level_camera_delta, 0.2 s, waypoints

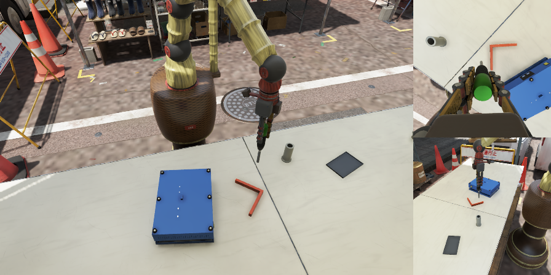R 186 679 694, -1 100 -3, -52 -3 -86, 30. Base. Camera 961, -3 70 71, 100 4 0

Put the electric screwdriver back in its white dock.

R548498534501500499470
